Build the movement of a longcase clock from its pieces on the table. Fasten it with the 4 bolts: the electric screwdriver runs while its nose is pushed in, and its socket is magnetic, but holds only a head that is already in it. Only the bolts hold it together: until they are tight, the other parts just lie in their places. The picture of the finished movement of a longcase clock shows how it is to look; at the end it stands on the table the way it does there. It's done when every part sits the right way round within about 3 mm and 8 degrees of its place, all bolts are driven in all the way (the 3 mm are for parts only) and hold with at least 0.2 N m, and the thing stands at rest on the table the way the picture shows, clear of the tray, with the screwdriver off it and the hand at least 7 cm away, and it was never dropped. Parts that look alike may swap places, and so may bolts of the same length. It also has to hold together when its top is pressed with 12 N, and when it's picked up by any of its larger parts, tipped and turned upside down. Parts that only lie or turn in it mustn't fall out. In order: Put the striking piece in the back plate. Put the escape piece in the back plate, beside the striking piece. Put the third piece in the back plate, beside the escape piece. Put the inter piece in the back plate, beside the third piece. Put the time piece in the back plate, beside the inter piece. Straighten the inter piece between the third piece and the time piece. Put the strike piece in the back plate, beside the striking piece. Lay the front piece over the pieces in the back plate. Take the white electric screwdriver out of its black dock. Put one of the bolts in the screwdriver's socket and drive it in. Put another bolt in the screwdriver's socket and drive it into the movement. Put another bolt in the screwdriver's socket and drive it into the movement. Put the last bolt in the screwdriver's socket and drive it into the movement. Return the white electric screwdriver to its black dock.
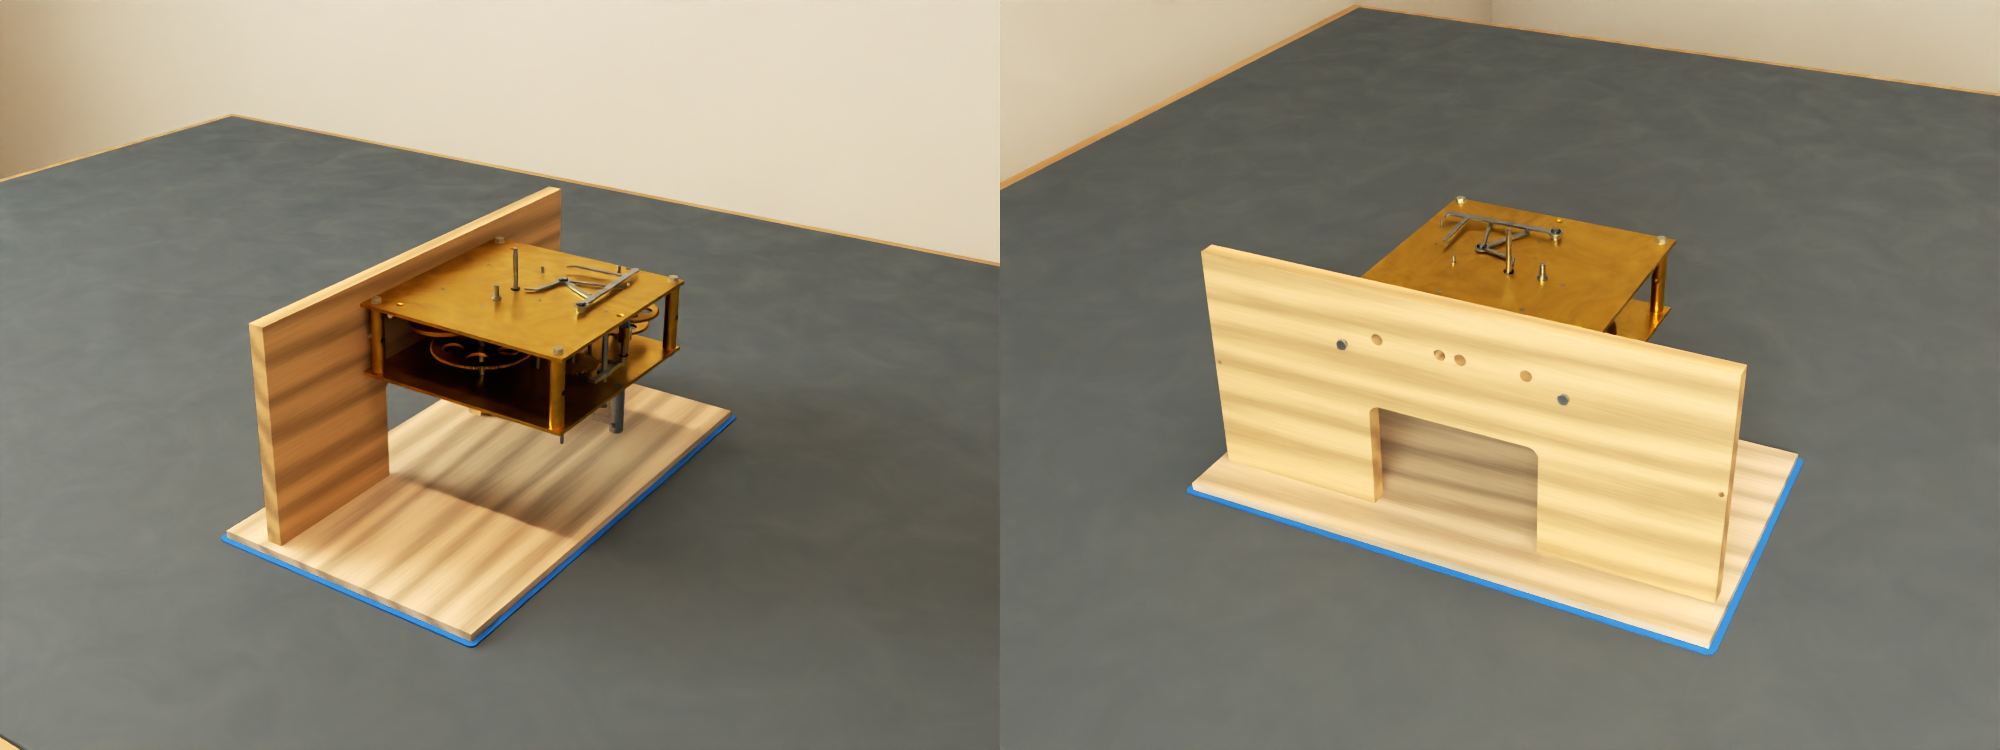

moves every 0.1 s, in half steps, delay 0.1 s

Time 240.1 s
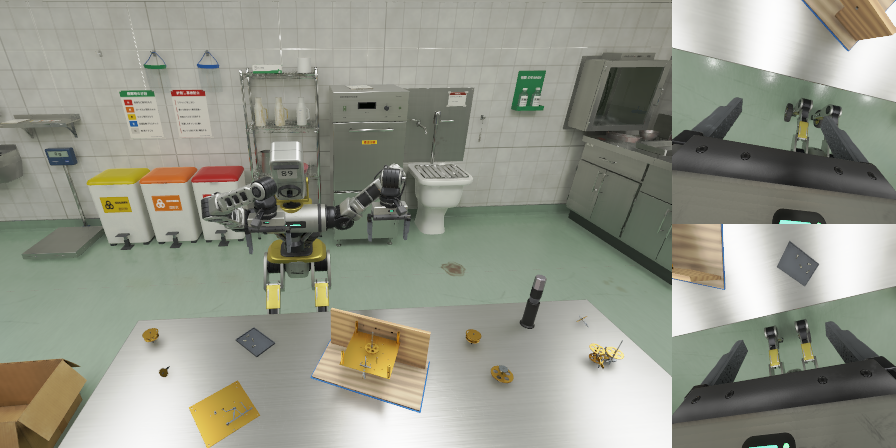C527 R445653500500600500400500493110e392630536 L542652519500600500400500493110e554619587

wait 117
R500494500 L500494500
R500484500e500484500 L500484500e500484500
R500474500e497472499 L500474500e503472501
R500466500e497464499 L500466500e503464501
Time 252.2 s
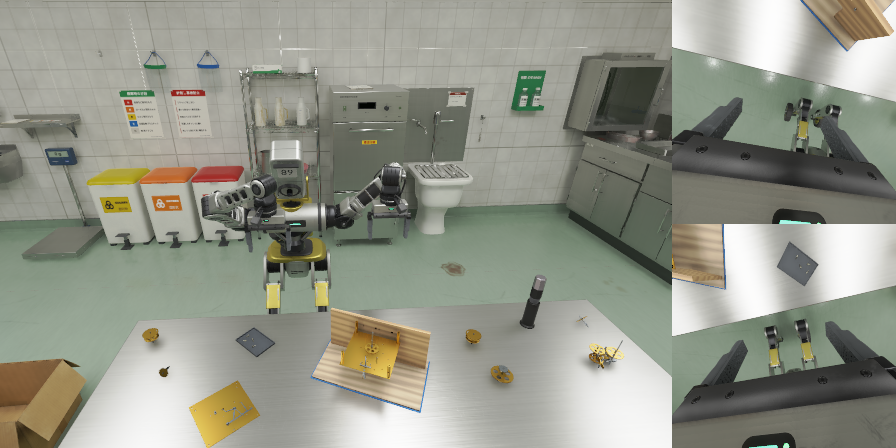C527 R445650500500600500400500493110e392629537 L542649519500600500400500493110e554617587

R500460500e499458498 L500460500e500458500
R500452500e500450500 L500452500e500450500
R500444500e500444500 L500444500e501444502
R500438500e499438498 L500438500e503436501
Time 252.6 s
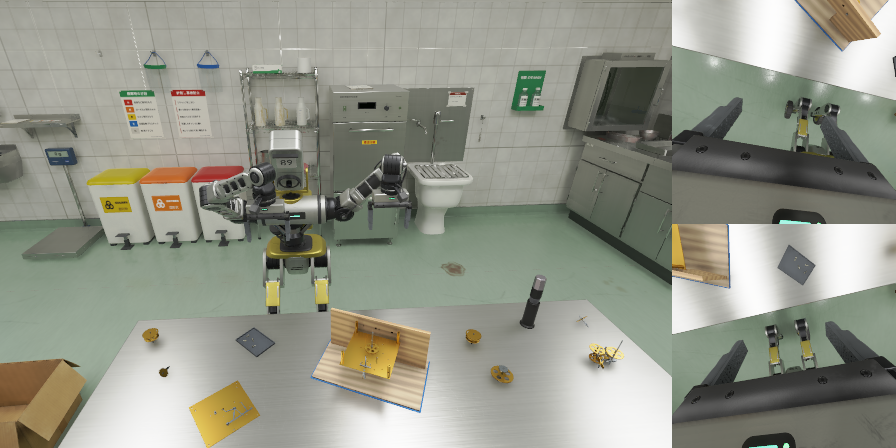C527 R445640500500600500400500493110e392620537 L542639519500600500400500493110e554608587

R500434500e497430495 L500434500e505428501
R502430499e492424491 L500430500e510420501
R502428499e489420486 L500428500e517412501
R502428499e483414480 L500428500e524404502
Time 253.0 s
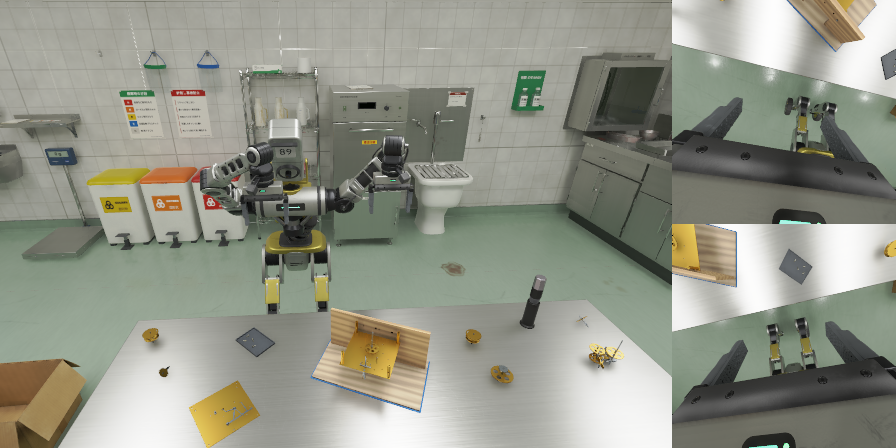C527 R445625500501600500400501493110e394606539 L542624519500600500400500493110e551596587

R502428499e477410474 L499428498e530398503
R502428499e473406467 L499430498e537392503
R503430498e469406460 L499434498e544388504
R503434498e466408455 L501438497e550386505
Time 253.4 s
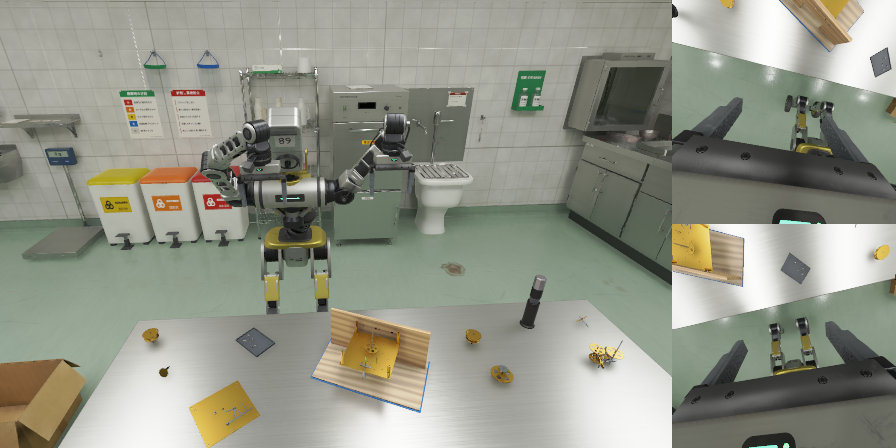C527 R445610501502600499400502493110e396593542 L542608519500600499400500493110e548583586

R505440497e462410448 L501442497e554384505
R504446495e460414445 L500448496e558386507
R504454495e458420441 L500456496e561392508
R504462495e458428441 L500466496e561400508
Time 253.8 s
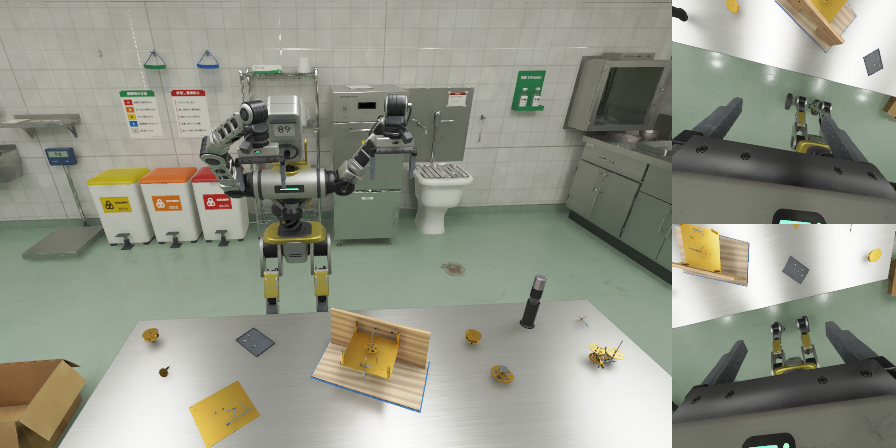C527 R445598501503600498400503493110e397581544 L542596519500600498400500493110e547573586

R504472495e458438441 L501476497e561410508
R502480496e460450445 L501484497e558424507
Re464462452 Le551438507
Re469472460 Le543454505
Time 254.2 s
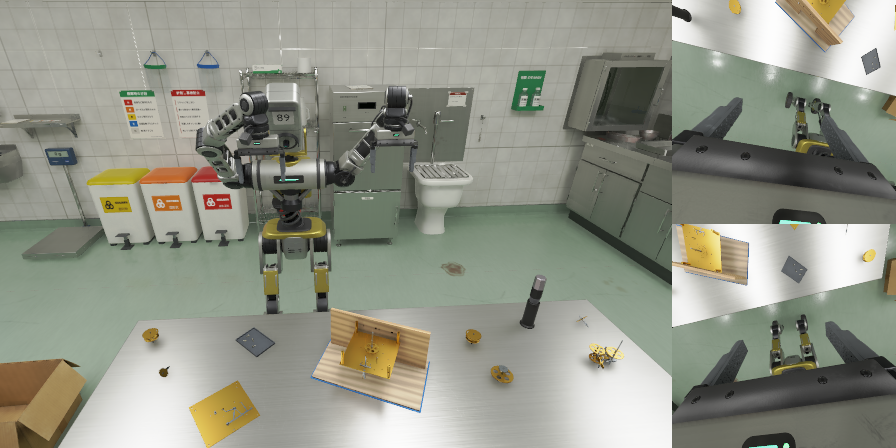C527 R445593500501600499400501493110e396573541 L542591519500600499400500493110e549564586

Re478480471 Le534466503
Re486488480 Le523478500
hold
hold
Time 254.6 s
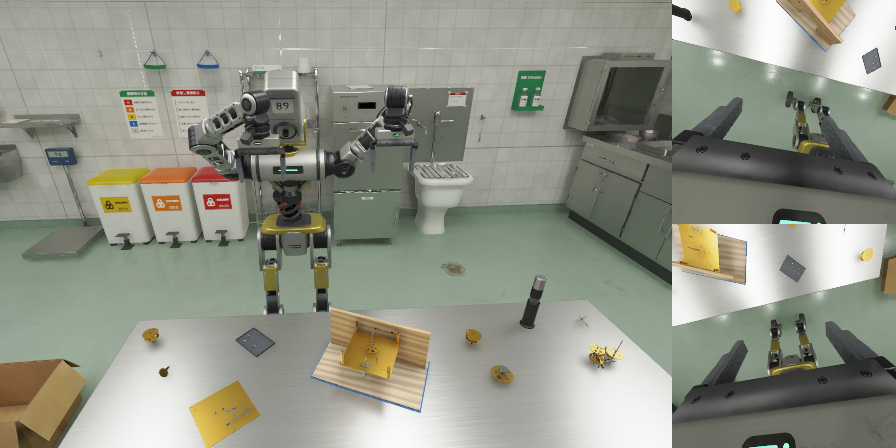C527 R445592500500600500400500493110e392570537 L542591519501600500400501493110e554558587

hold
hold
hold
hold
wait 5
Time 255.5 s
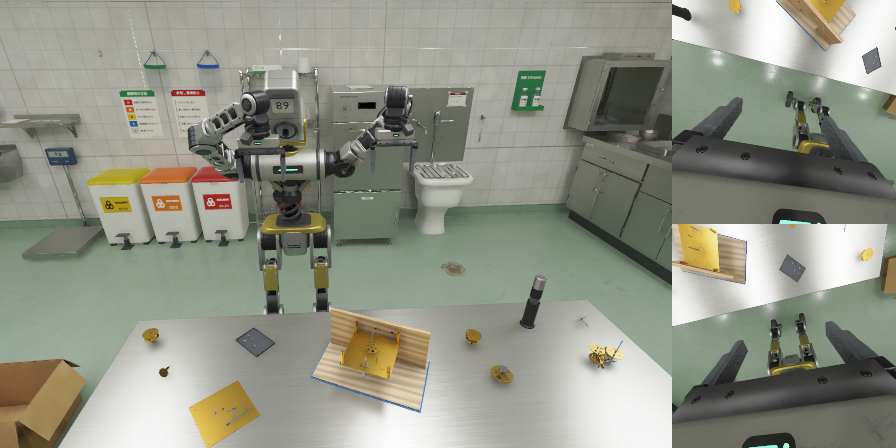C527 R445592500500600500400500493110e392570536 L542591519500600500400500493110e554558587

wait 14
L503500501
L508500505
L517500509497500499500
L526502512e508500521
L535506519497502499500
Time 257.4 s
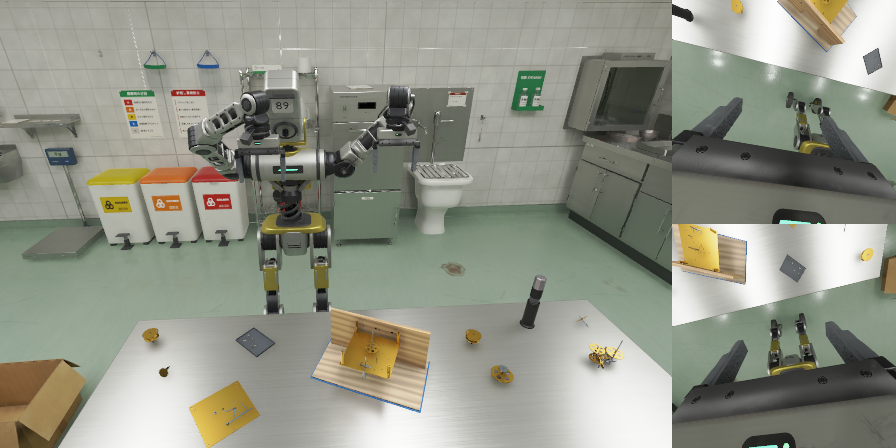C527 R445592500500600500400500493110e392570536 L545591520501600499400501493110e555559588

L542508524497504499500e516506535
L550512528495504499500e516506542
L553518533496504500500e519512547
L553524538497506502500e525518548
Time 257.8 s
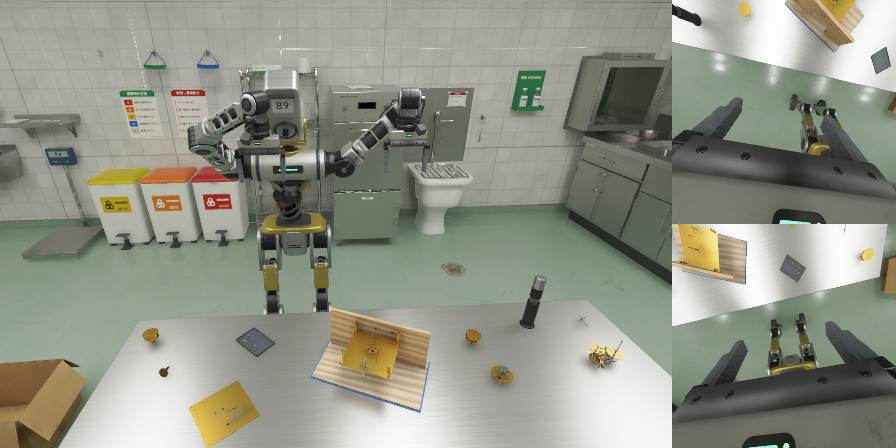C527 R445593500500600500400500493110e392570536 L555594526501600496400501495110e559560596

L554532540497508502500e527524552
L553542541495512503500e527532552
L548550541496514505500e527538552
L540558539497518507500e527544549
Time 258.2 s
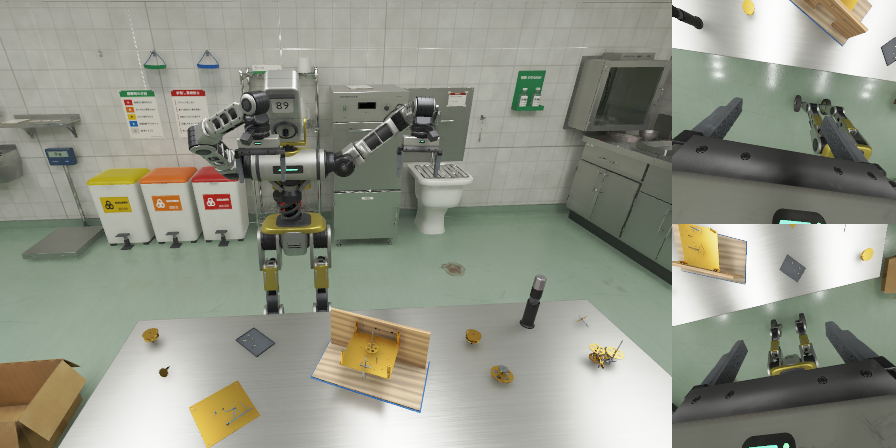C527 R445593500500600500400500493110e392570536 L567602535498600492400498503110e565566607

L528568535496522509500e527550545
L515576528495526510500e527556540
L502580522495532510500
L487582513493536511500e525562522
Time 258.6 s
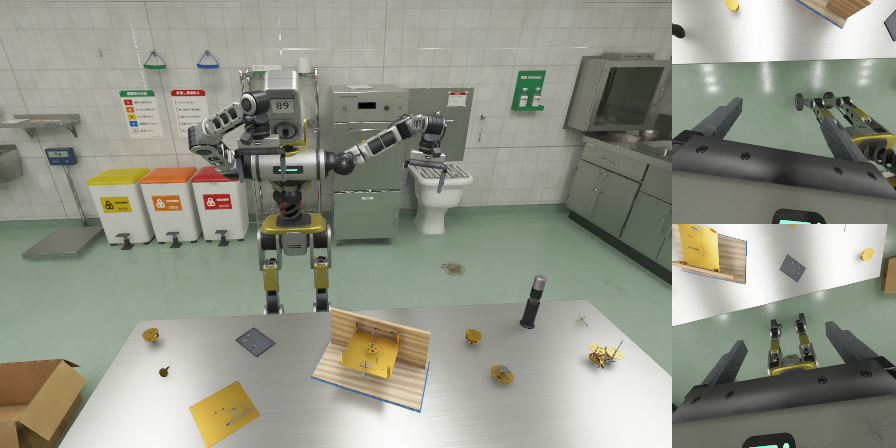C527 R445592500500600500400500493110e392570536 L572618542489599489403491522110e571577617

L474582504493538511500e522562513
L463582497493536511500e522568501
L458584485496530512500e523576484
L458584474502520511500e522580463
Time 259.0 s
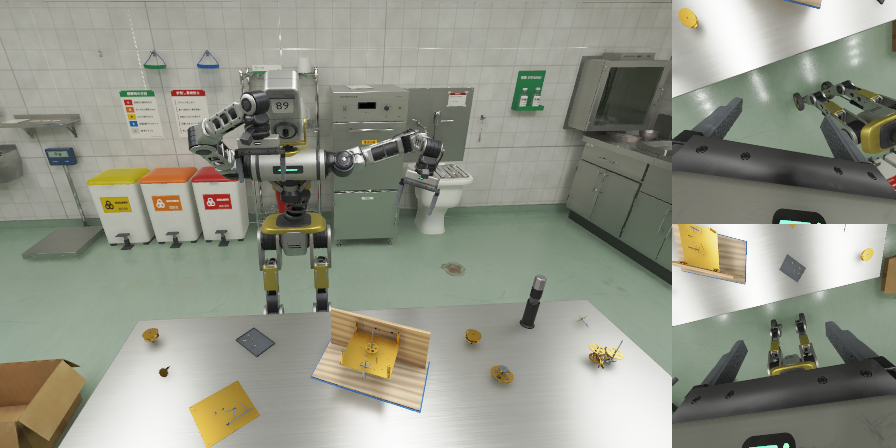C527 R445592500500600500400500493110e392570536 L566636542476597489414485548110e576592620

L454580462506514506500e518580445
L450572456507510500500
L446562453510510497500e503560424
Re497496499 L443550453508510493500e496544420
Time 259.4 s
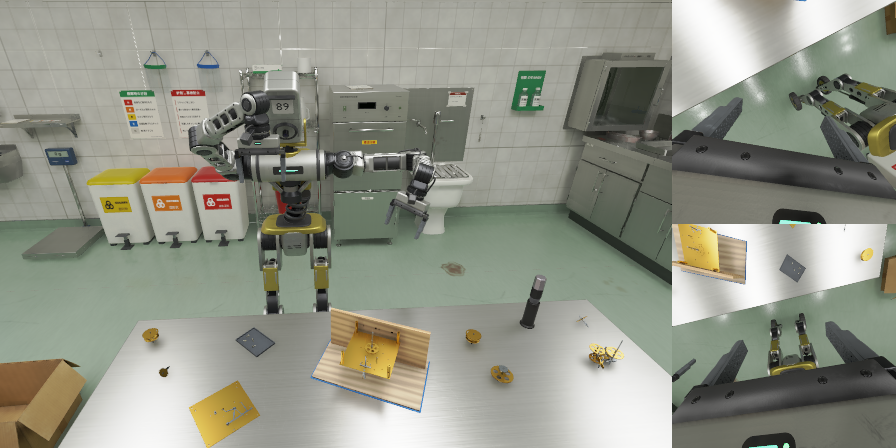C527 R445592500500600500400500493110e392571537 L555654534472596496420479557110e580609609

R500502500 L443540453504512488500e492530421
L440528447503514482500
L448518452501514483500e483508422
L456516461500512484500
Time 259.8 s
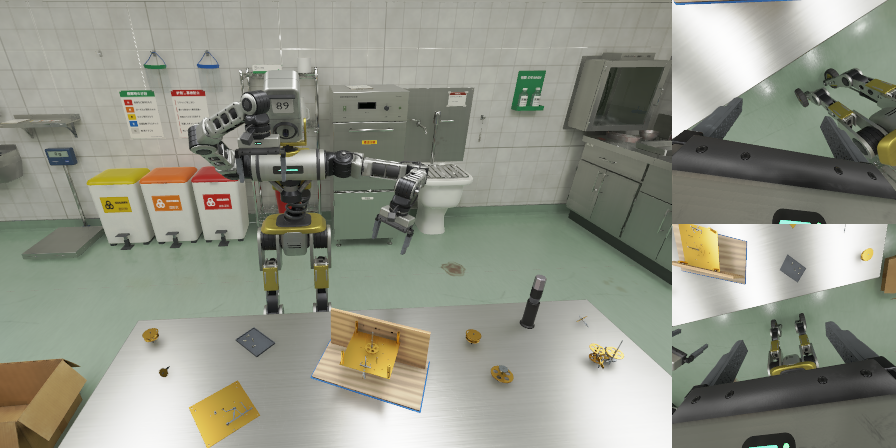C527 R445592500500600500400500493110e392570537 L542662523482598502424485563110e578618591

L463506466497510483500e482496443
L466504471497510483500
L473500474496508486500e485490460
Re499498498 L480500482498506489500
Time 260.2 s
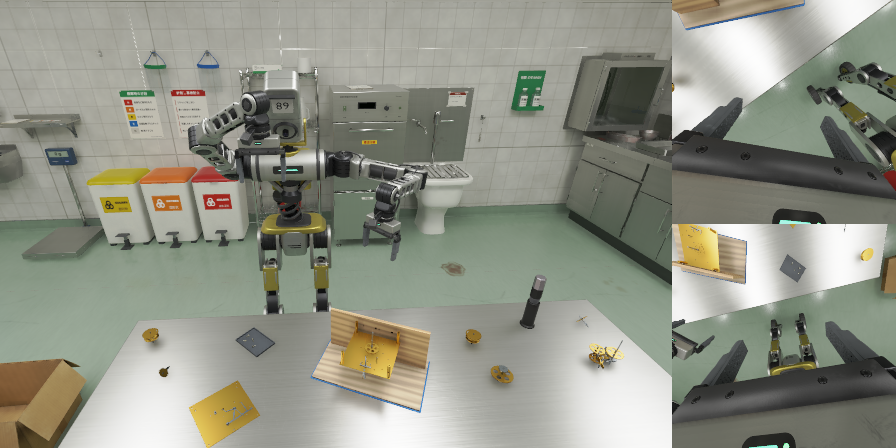C527 R445592500500600500400500493110e392570537 L534663516495600501429495570110e574618578

L487498487498504492500
L492500491497502495500
hold
hold
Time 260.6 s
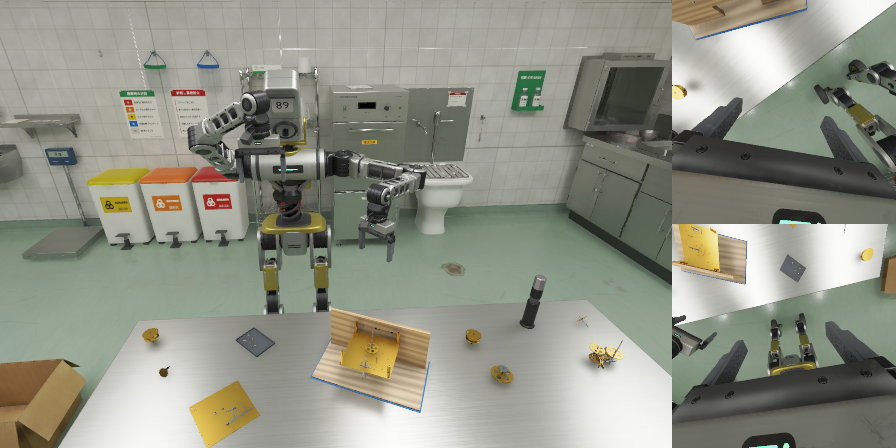C527 R445593500500600500400500493110e392570536 L532663513500600500430500571110e572615573

hold
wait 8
R503502501501500497500
R508506502503502493500
R516512504507502489500
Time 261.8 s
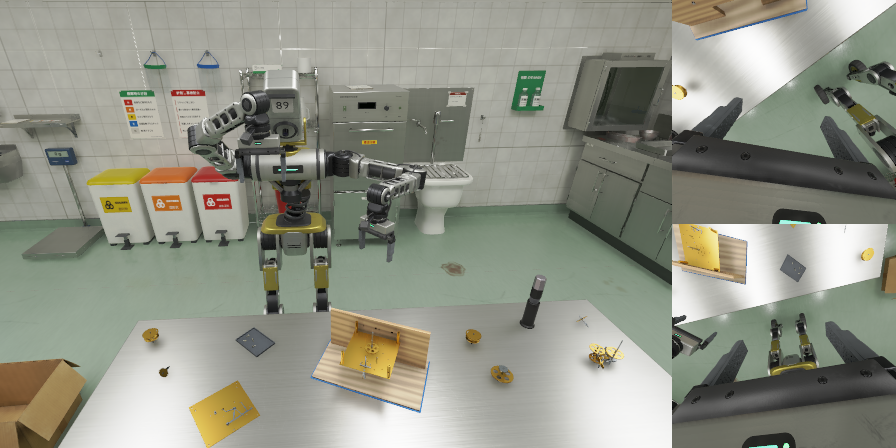C527 R445593500501600500400501493110e392570536 L532663513500600500430500571110e572615573

R525516506509502483500e491510496
R530518510511504479500
R534516514515506475500e484514493
R540518516520508471500
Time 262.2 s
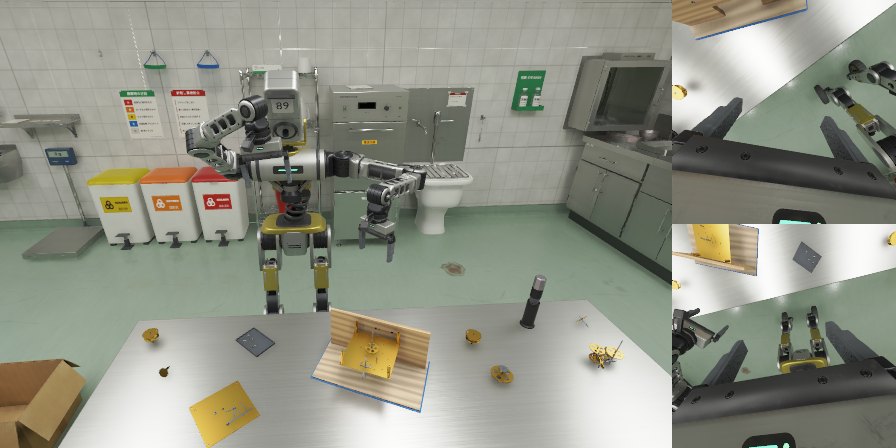C527 R450596502513599507401513495110e390573535 L532663513500600500430500571110e572616573

R546516519524512467500e479522489
R551510523529516464500
R552504527536518459500e472528489
R553496529542522458500
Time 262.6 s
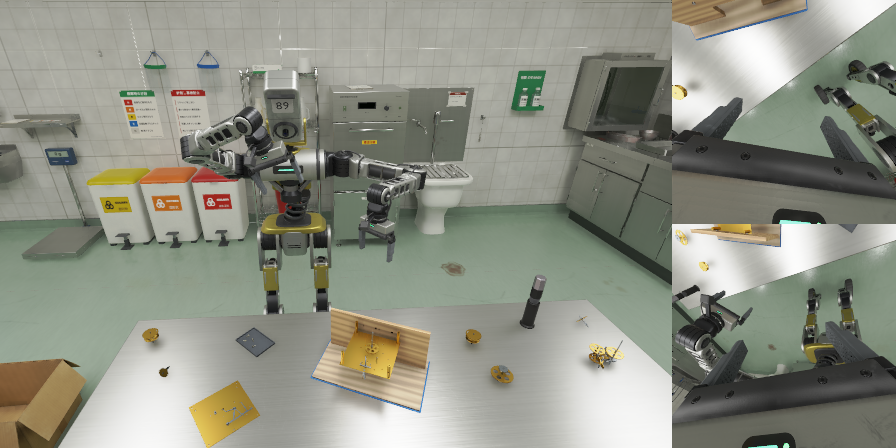C527 R460599506537590522407536509110e386578533 L532663513500600500430500571110e572616573

R551484526550526458500e469536491
R547472520557530459500e467536492
R542462512564534459500e465540493
R533454501573536458500e462544495
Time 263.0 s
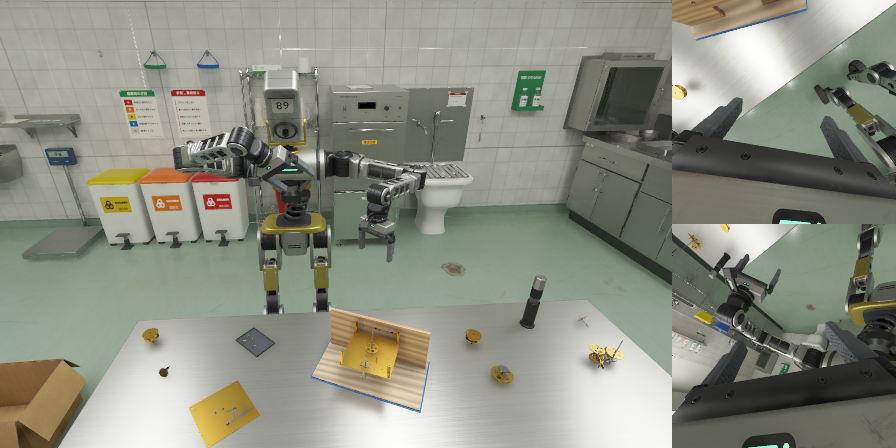C527 R472596512568561540427553543110e379585530 L532663513500600500430500571110e572615573

R523452484582538462500
R512452465589540465500e461550500 L500498500
R500458446597540467500e458546504
R488470426605540472500
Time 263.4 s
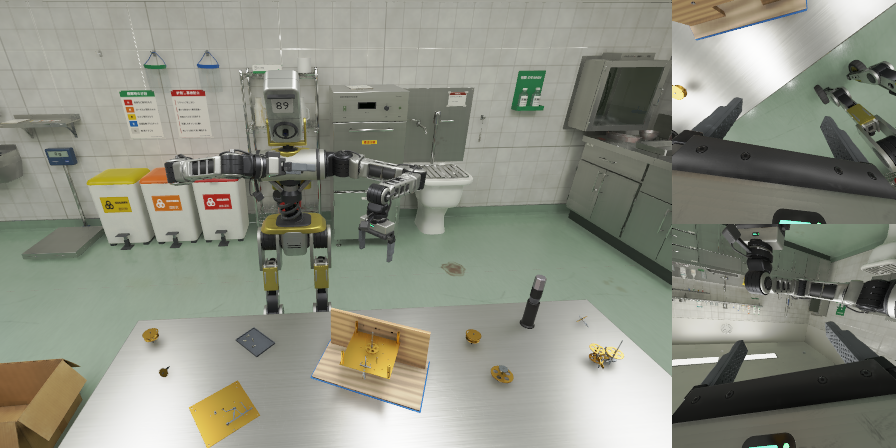C527 R477585509592512538460528587110e371595530 L532663513500600500430500571110e572616573

R475492408611540475500e457550510
R463522396618540478500 Le499504498
R454554392621538480500e458550519
R447588397625536483500 Le499506498
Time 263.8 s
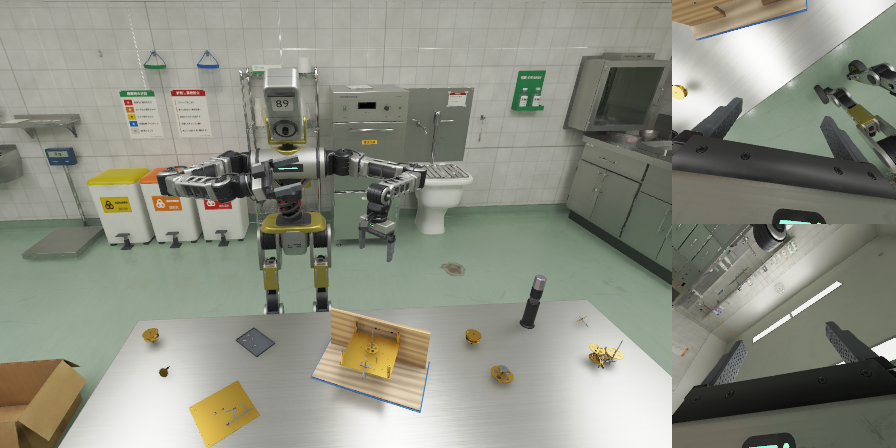C527 R472584489597475500488453587110e362606532 L532663513500600500430500571110e572615573

R442620411629534485500
R438658432631532489500
R435672462629532492500
R432670488621532499500e462520530
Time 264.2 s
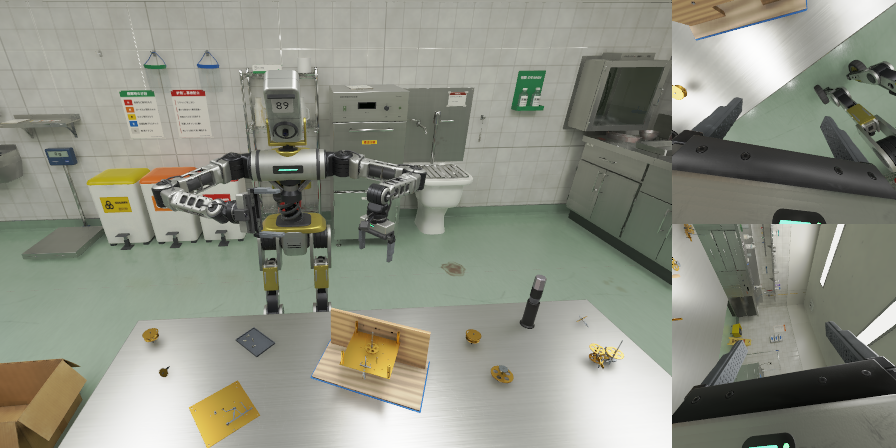C527 R460610470588489454493401510110e353617537 L532663513500600500430500571110e572616573

R426640498604534505500
R420606499585536509500
R414582505573536512500
R414576519568536515500
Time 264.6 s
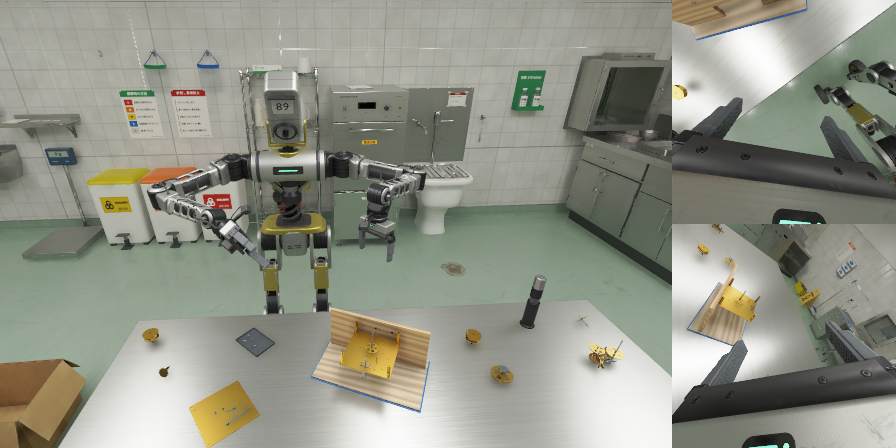C527 R443641468573535441486424437110e345621543 L532663513500600500430500571110e572616573

R415568533565536515500
R415562545562534514500e480496521
R417552552559532516500
R422544561556532515500
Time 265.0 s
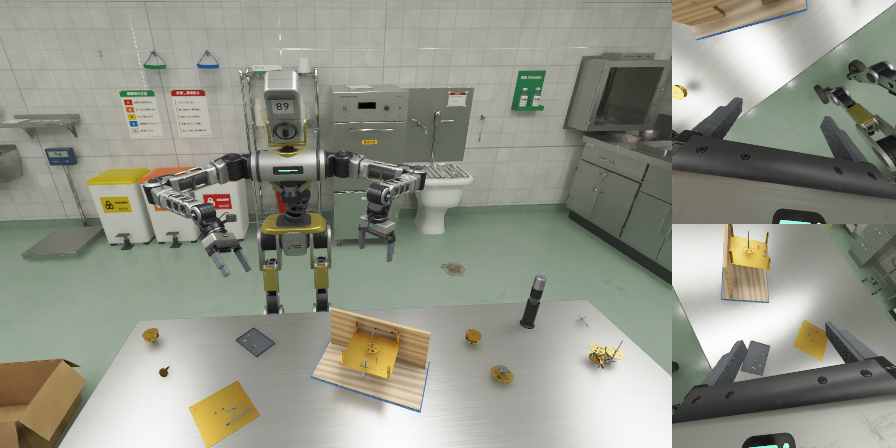C527 R424657475553569451471461413110e340618549 L532663513500600500430500571110e572616573

R427536565551530516500e485498518
R433528566550528517500 L500500500
R436518569545526517500
R442510566541522517500e488498514
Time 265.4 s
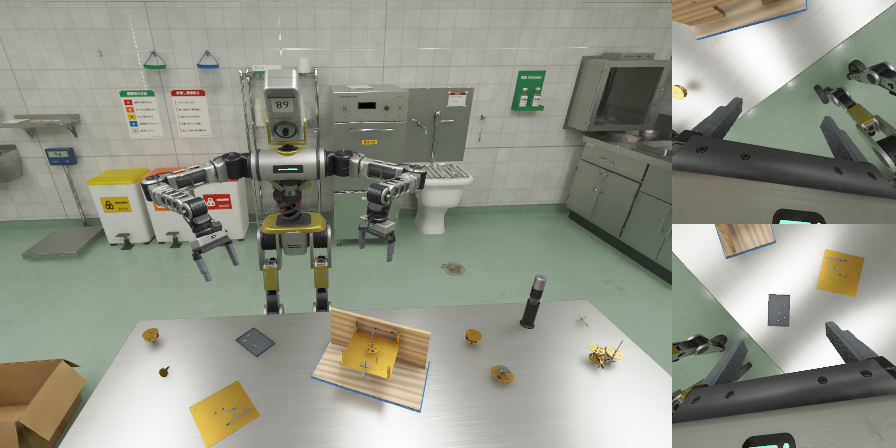C527 R408665489534590474453493412110e336617553 L532663513500600500430500571110e572615573

R446506558535518516500
R452500548528514516500
R452492533520508518500
R455488515512502521500
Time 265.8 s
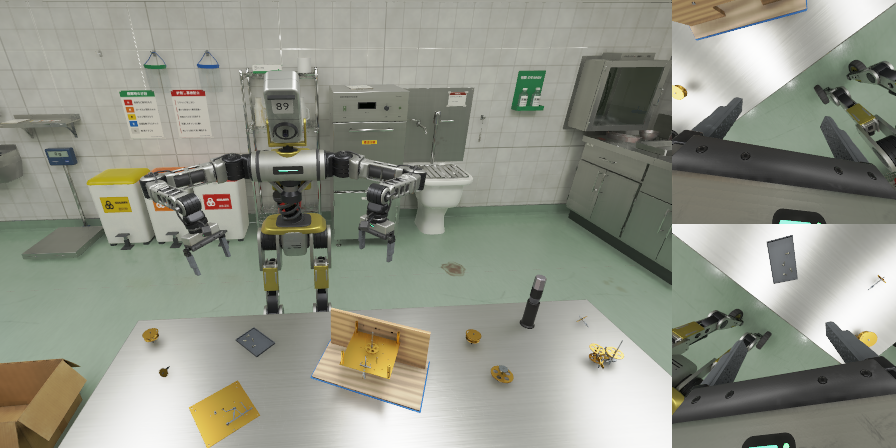C527 R395666503521598496440509420110e333616556 L532663513500600500430500571110e572616573

R458486500504498519500e502500496
R462486491500496516500 Le499494498
R468484486498494515500e506500494
R477488488498494513500
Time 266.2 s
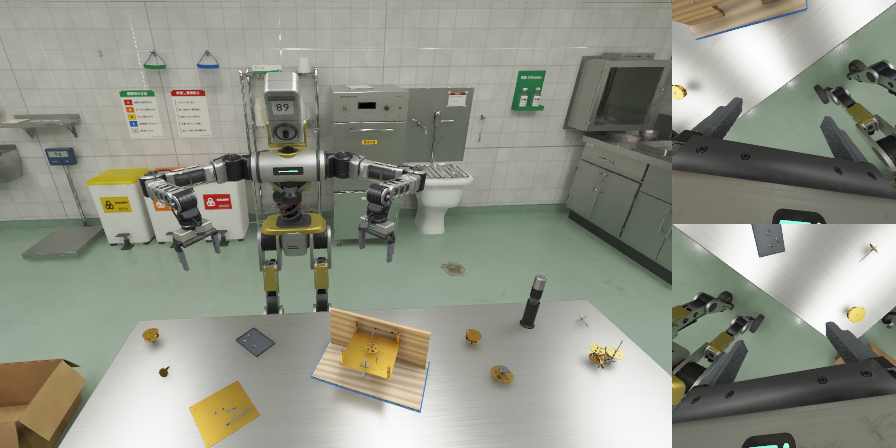C527 R386663504507600501439505421110e333615556 L532663513500600500430500571110e572616573

R485496495500496507500
R492496495
R497498499499500503500
R500500500
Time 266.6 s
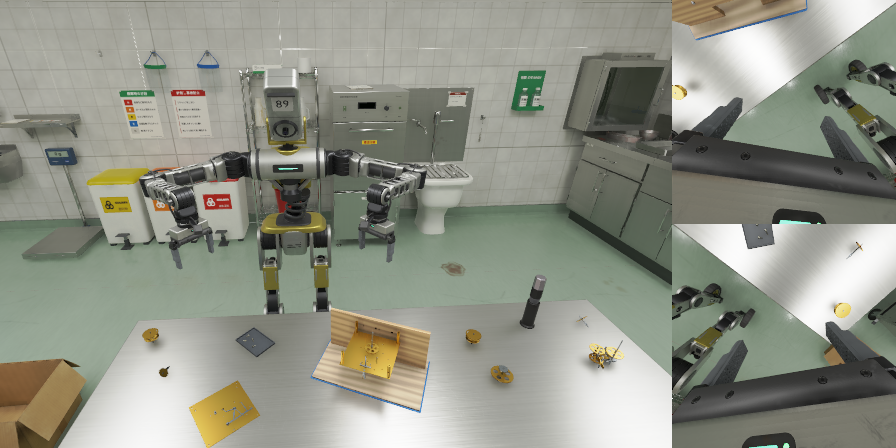C527 R382662502501600500442501419110e334615556 L532663513500600500430500571110e572615573

R502500499
hold
hold
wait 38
R493502500500498500496
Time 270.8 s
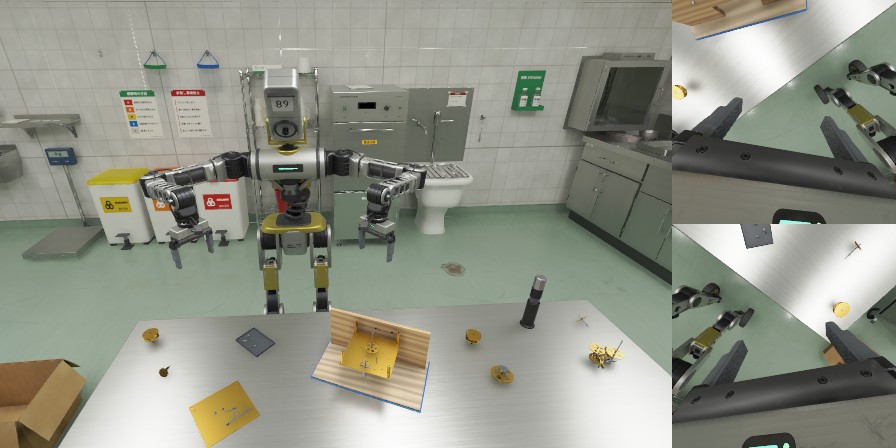C527 R382661502500600500442500419110e334615555 L532663513500600500430500571110e572615573

R478508502499494498500
R455514504501488497492
R433520505501482497500
R418526507500478496491
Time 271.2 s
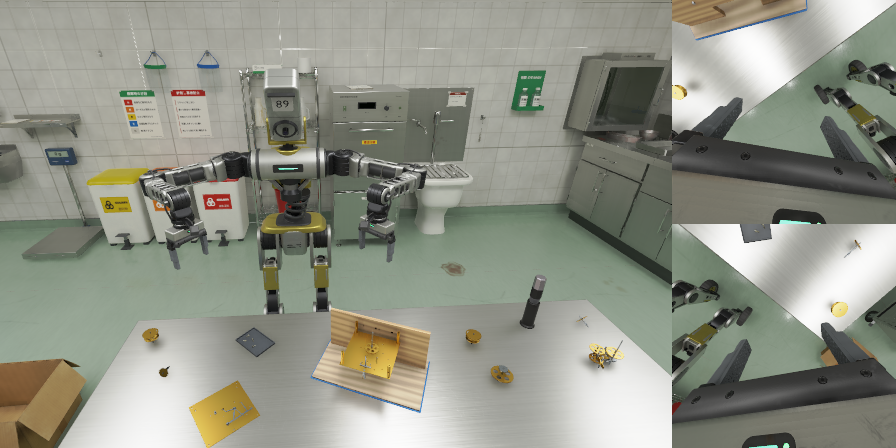C527 R377663503501600500446501416098e332615559 L532663513500600500430500571110e572615573

R410526510498476497500
R410526510498476497491
R413526511498476497500
R413526511498476497491
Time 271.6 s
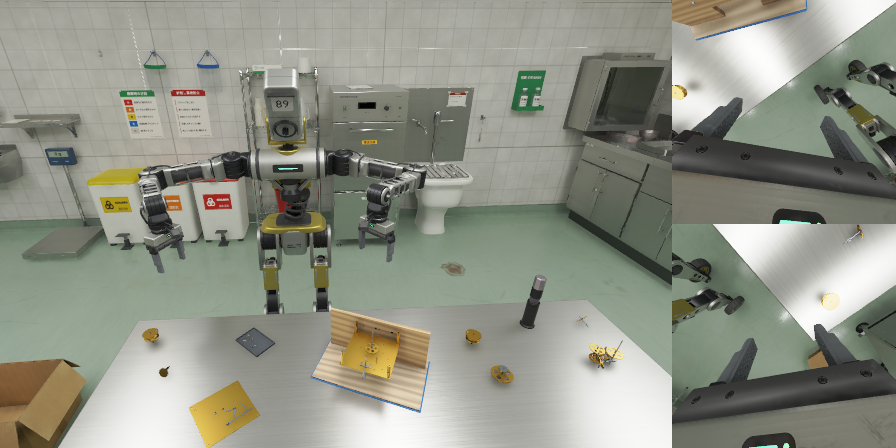C527 R358669505504600500461501408080e326615570 L532663513500600500430500571110e572615573

R410526510498476497500
R411526507498476497493
R418524507498478497500
R431522506499480498497
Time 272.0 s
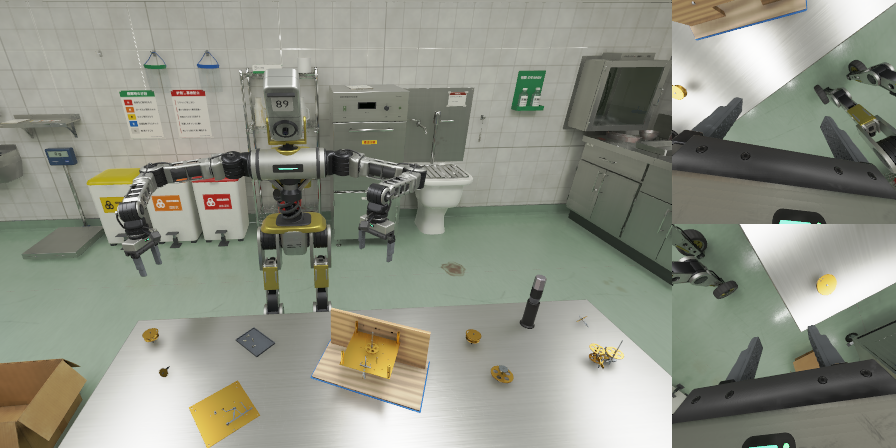C527 R338675507508600499479501402064e323614578 L532663513500600500430500571110e572615573

R451514504499486498500
R471508501500492500500
R486502499
hold
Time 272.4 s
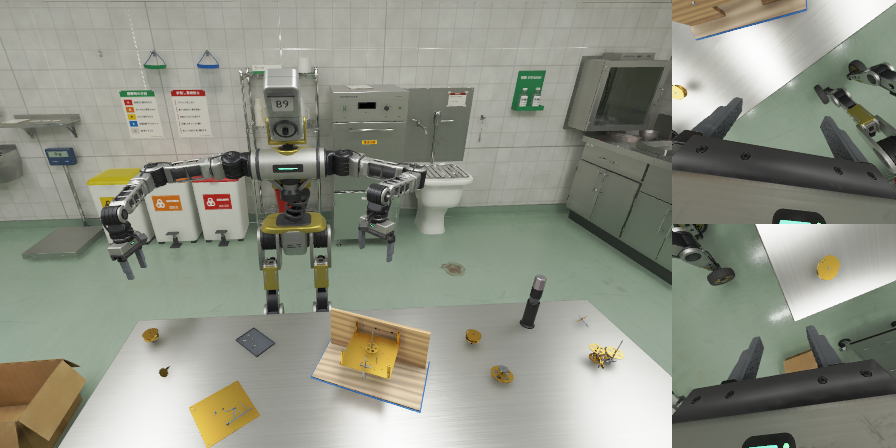C527 R327678508509600500490500401061e323614579 L532663513500600500430500571110e572615573

hold
hold
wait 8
B500500501
R504500495500498500500 L504500502 B500500506
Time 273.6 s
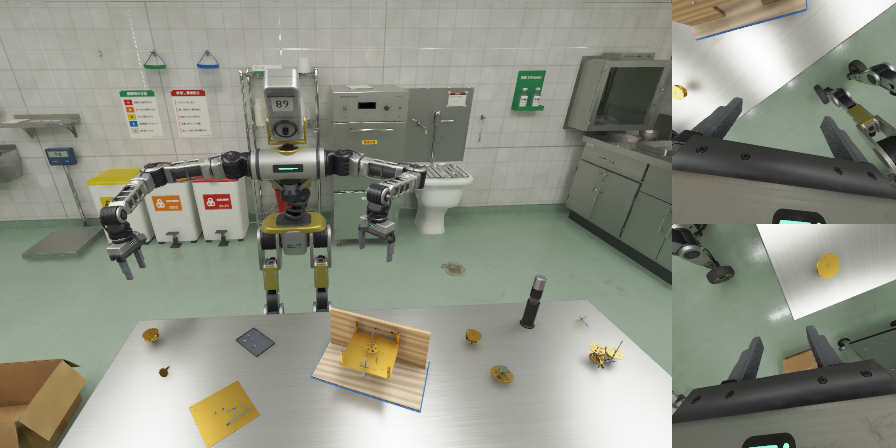C527 R326678507509600500490501401061e323614579 L532663513500600500430500571110e572615573

R510500489 L510500508500498500500 B500500513
R519500481500496500500 L517500513500496500500 B500500521
R523500477500494500500 L520500518500494500500 B500500528
R526500473500492500500 L521500520500494500500 B500500535
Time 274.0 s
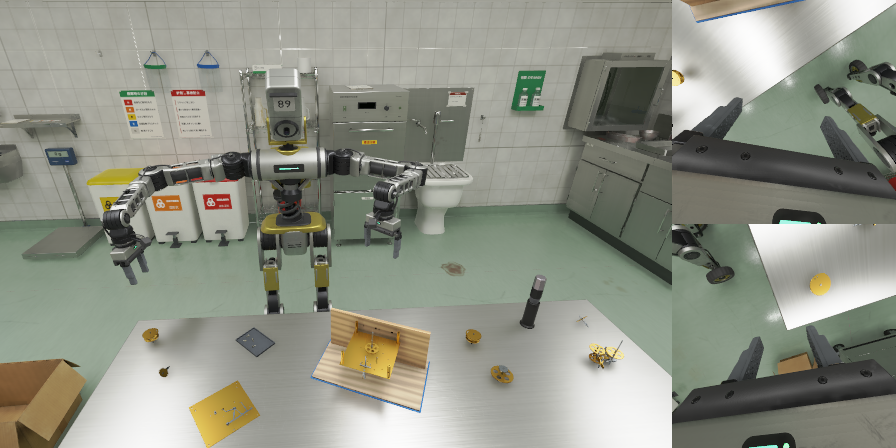C527 R335678499509600500497501400061e325615572 L539663519500600500425500566110e574615580

R525500476500494500500 L520500521500494500500 B501500541
R527500479500494500500e510498478 L519500519500494500500 B501500547
R525500480498494501500 L517500520500494500500 B500500553
R526498482498494501500 L515500521500494500500 B500500559
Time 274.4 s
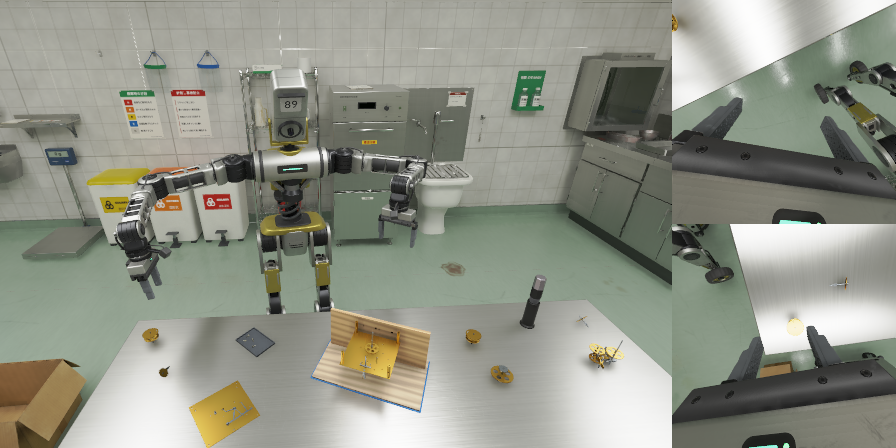C527 R358678479509600502516500401061e334616551 L555663537500600500414500552110e579614601

R525500487500496500500 L514498520500494500500 B500500564
R525500487500496500500 L511500519 B500500568
R522500489500496500500 L508500516503496501500 B501500572
R519500493500496500500 L508500516 B501500575
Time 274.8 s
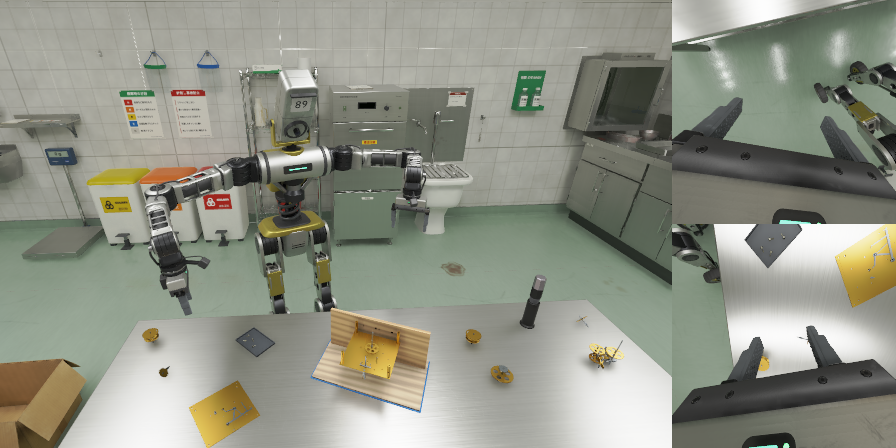C527 R393678461508600504539500408061e352617527 L570663565500600500405500530110e579614632

R517500494500496500500 L506502513500496500500 B501500578
R516500495 L503502512 B500500580
R512500497 L502500511500498500500 B500500581
R507500500500498500500 L501500506 B500500581
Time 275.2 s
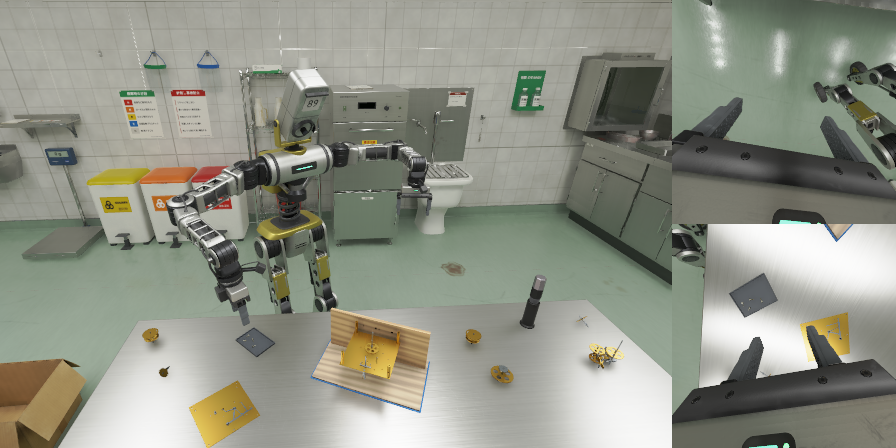C527 R436678452507600506562501421061e380617504 L580663598500600500400500503110e570614665

R504500500 L500500504 B501500581
Le499492503 B501500581
L500500500 B501500580
R496500500 L501498497 B500500577
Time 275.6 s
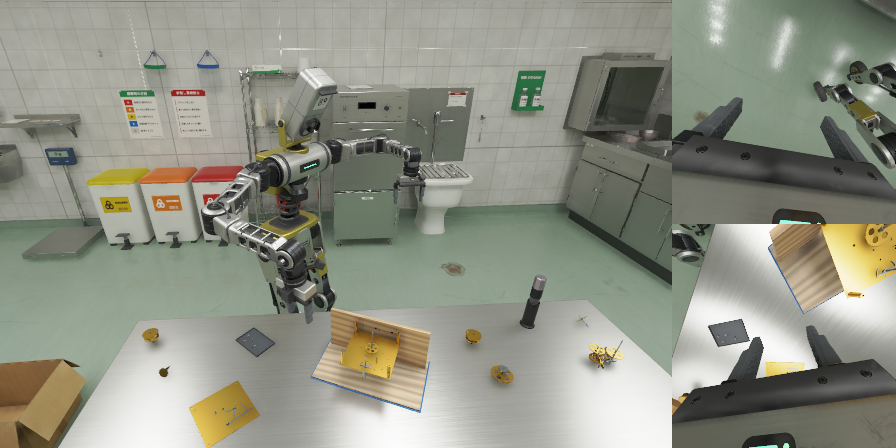C527 R478678453505600508580501440061e411617490 L580663632500600500403500478110e553613695

R490500499499502498500 L501500495 B500500575
R487500498 L501500490500502500500 B501500572
R488500496500502500500 L503500489 B501500568
R484500493500504500500 L505500485500504500500 B500500563
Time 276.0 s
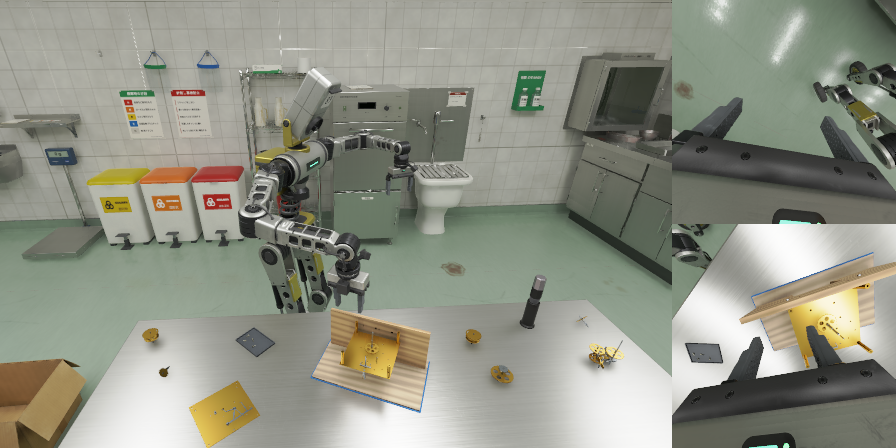C527 R512678463504600508591500459061e439617484 L573663660500600500410500457110e533613716

R480500491500504500500 L507500484 B500500558
R478500490500504500500 L507498484500504500500 B500500553
R477500488500504500500 L509500480500504500500 B501500547
R476500487500506500500 L511500479500506500500 B501500541
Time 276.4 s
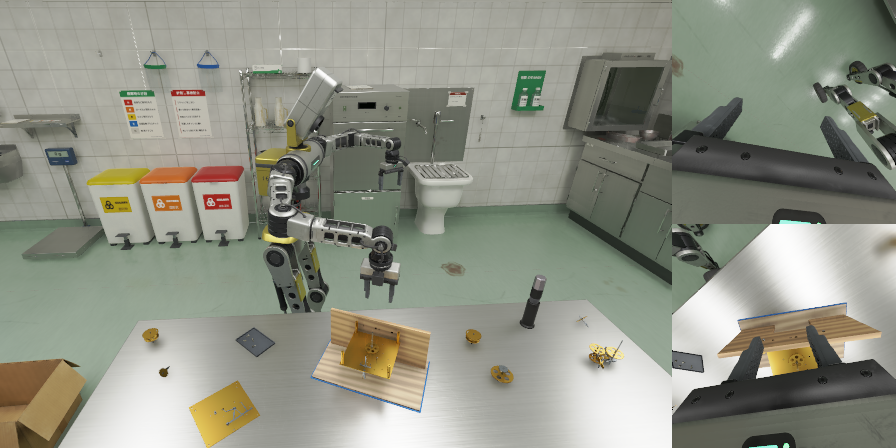C527 R534678474502600509596500473061e460617484 L565663677500600500417500444110e516613727

R474500483500506500500 L511500479500506500500 B500500534
R474500483500506500500 L513500478502506499500 B500500527
R471500480500506500500 L513500476502506499500 B500500520
R471502480500506500500 L513500476500506500500 B500500513
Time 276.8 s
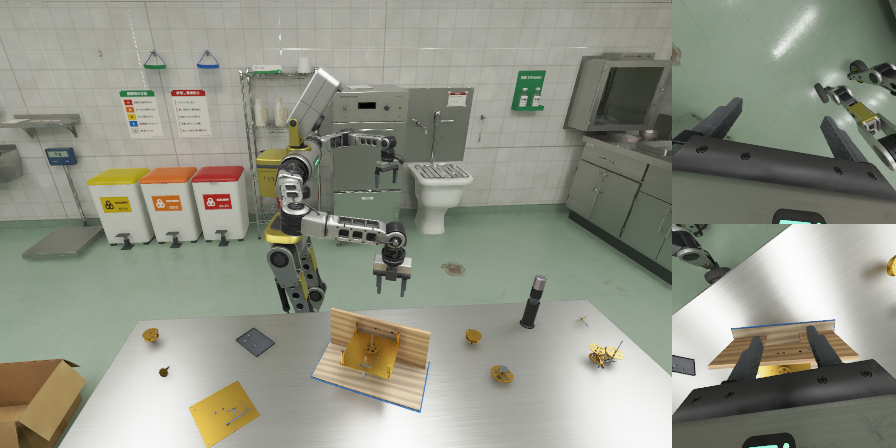C527 R542678479502600509598500478061e469616484 L561663684500600500420501440110e508614731

R470500481500506500500 L515500475500506500500 B500500506
R470498481500506500500 L514500477500506500500 B503500501
R476500484500504500500 L512500481500504500500 B508500500
R488502491500502500500 L509500488500502500500 B514500500
